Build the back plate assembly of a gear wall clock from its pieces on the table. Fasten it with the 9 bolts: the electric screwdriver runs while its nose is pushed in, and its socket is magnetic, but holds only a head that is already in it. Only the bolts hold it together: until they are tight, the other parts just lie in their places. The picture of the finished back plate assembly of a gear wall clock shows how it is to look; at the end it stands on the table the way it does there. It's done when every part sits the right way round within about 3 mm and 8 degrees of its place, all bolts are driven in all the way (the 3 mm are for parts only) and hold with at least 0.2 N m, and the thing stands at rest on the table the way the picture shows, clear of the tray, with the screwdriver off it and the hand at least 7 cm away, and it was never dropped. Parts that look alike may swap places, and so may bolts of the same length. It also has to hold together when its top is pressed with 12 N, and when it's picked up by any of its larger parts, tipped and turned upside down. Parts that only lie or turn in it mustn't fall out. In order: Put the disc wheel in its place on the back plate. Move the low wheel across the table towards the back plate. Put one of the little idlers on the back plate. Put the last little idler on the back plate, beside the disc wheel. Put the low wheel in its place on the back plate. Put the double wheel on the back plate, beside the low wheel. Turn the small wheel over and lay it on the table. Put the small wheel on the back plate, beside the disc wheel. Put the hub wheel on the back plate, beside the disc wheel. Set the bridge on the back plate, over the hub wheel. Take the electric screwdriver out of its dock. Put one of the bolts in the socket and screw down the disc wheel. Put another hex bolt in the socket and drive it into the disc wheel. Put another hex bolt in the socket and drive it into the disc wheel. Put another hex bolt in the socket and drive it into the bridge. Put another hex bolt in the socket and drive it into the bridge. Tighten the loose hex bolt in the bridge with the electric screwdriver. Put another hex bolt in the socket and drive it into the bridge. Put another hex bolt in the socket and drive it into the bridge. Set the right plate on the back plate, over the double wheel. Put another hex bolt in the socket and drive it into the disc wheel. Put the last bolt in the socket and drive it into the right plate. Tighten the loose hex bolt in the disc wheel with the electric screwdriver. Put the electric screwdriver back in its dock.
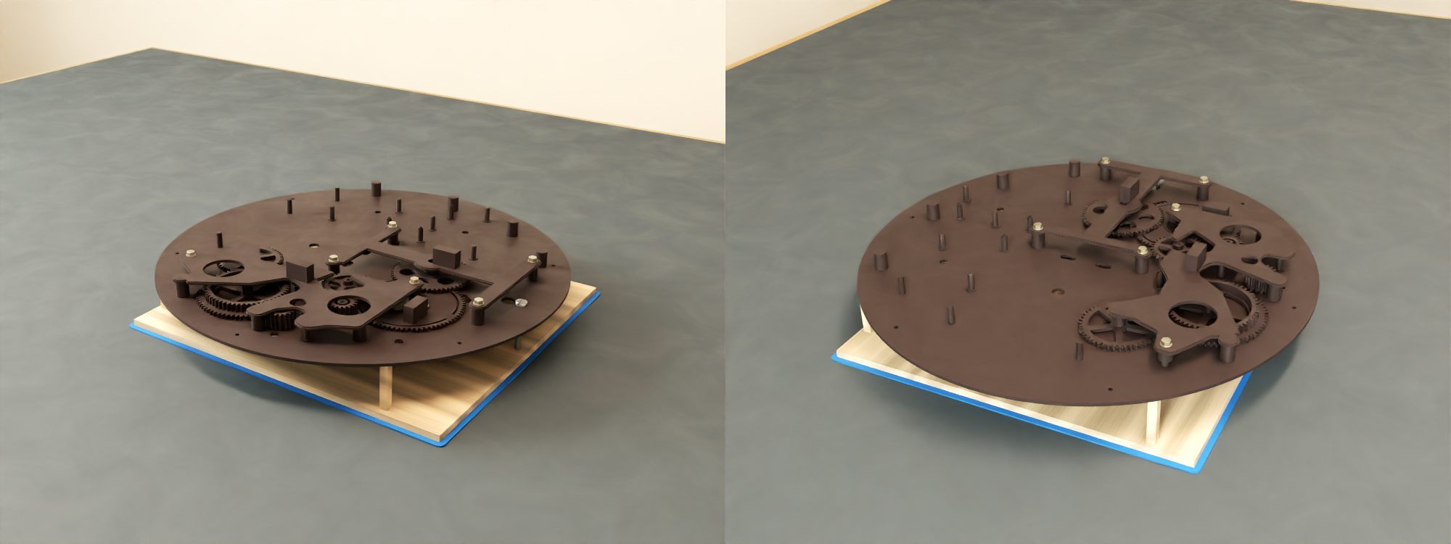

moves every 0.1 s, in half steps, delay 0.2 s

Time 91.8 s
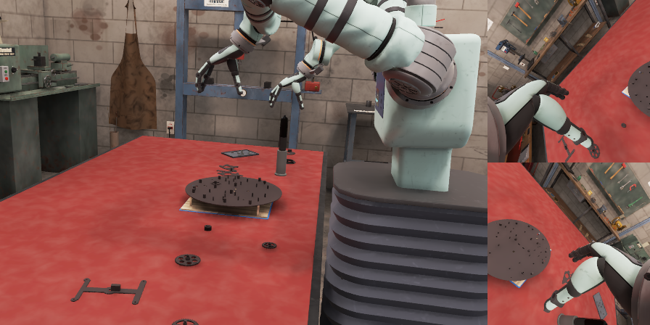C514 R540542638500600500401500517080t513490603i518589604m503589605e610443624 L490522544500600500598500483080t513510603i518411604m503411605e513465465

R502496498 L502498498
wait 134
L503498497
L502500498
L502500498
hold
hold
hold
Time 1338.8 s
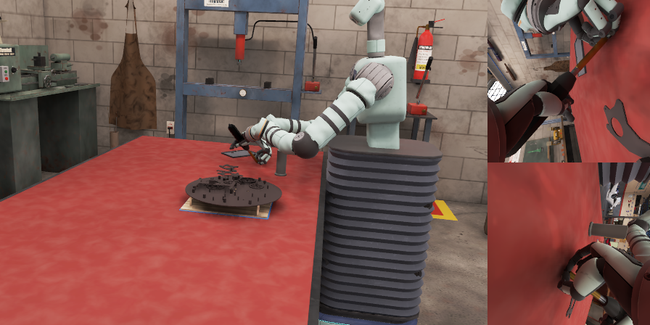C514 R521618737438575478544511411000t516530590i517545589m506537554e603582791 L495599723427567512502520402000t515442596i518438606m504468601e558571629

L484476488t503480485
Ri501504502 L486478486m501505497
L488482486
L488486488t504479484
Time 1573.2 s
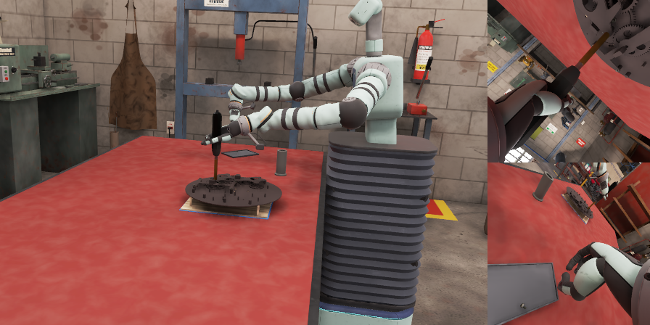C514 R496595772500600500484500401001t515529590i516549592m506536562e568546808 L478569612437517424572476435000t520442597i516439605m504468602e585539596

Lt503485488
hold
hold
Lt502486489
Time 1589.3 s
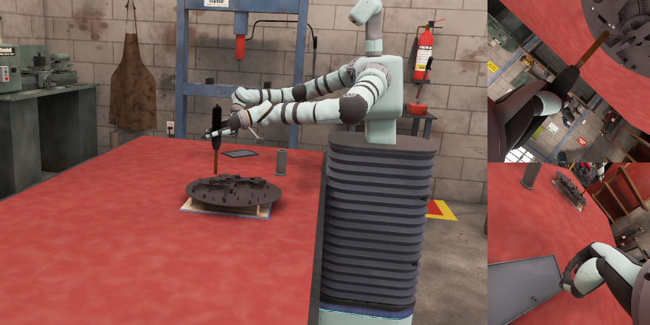C514 R496601778500600501459501409000t515534591i516544592m506536562e575551817 L478564612437516424572476435000t520442597i516439605m504468602e585536595

R508536537500544500500t502511493i503488492m500500497
R507536533500542500500t502513492i503487491
R505534519500534502500m500500497
R502530512500522502500t502513492m500500497
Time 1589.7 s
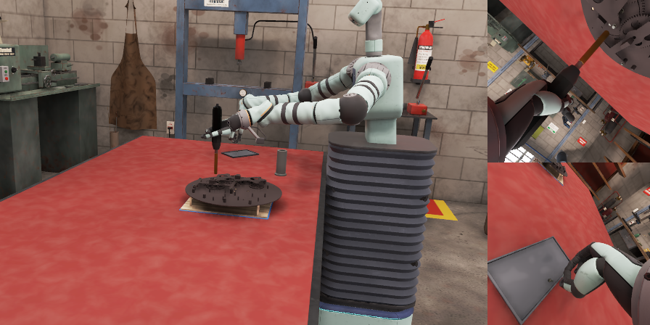C514 R498609786500600501430501428000t515535590i516543591m506536560e583556823 L478564612437516424572476436000t520442597i516439605m504468602e585536595

R501524506500510500500
R502516502m500500497 Lt502485488
R506506499
R508500497m500500497
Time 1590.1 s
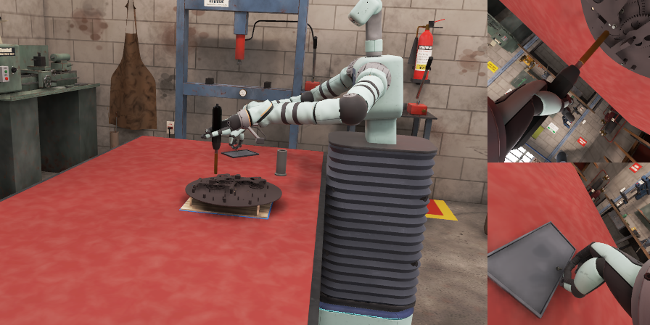C514 R498616788500600501421501439000t515535590i516542591m506536557e584558822 L478564612437516424572476436000t520442597i516439605m504468602e585536595

R507496495m500501498 Lt501486489
R507496495
R508496497
R507496495
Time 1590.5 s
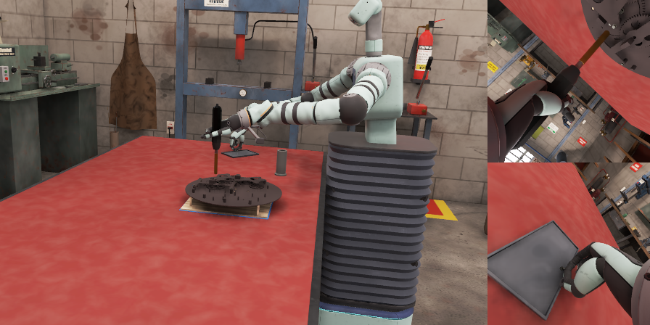C514 R498617787500600501421500439000t515535590i516542591m506537553e585558822 L478564612437516424572476436000t520441596i516438605m504468602e585536595

R509496494
R509496494
R507496495
R505496495 Lt501486490
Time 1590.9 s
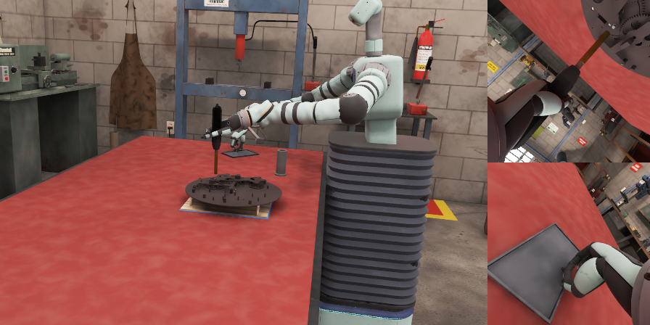C514 R500617786500600501421501439000t515535590i516542591m506537553e586559823 L478564612437516424572476436000t520441596i516438605m504468602e585536595

R505496495
R507494495
R509494494 Lt502485489
R508494497
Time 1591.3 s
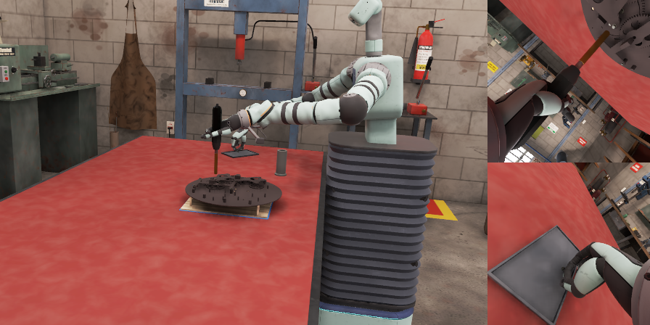C514 R500616784500600501421501439000t515535590i516542591m506537553e586559823 L478564612437516424572476436000t520442597i516439605m504468602e585536595

R504490501
R501486504
R501488504
hold
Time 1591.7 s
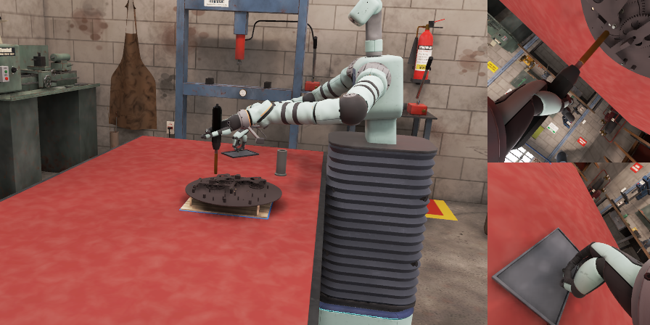C514 R501615784500600501421501439000t515535590i516542591m506537553e586559824 L478564612437516424572476436000t520442597i516439605m504468602e585536595

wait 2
Lm500501500
hold
Lm500501499
Rt502512493 Lm500502498
Rt501507495i501494495m500500502
Rt500499499i500502499m499499504 Lm500502499
Rt500494500i499507500m499498507 Lm500501500
